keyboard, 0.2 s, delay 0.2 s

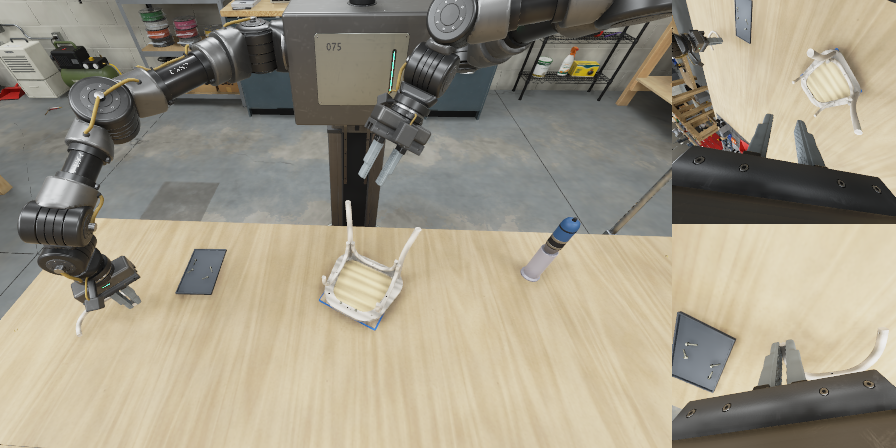R -509 665 362, 6 100 3, -76 6 -65, 8. L 66 382 479, -46 80 -37, 86 51 3, 31. Base. Camera 713, -1 74 67, 100 2 0

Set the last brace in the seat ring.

R> d41 r18 w12 i1 q7 l5 x8
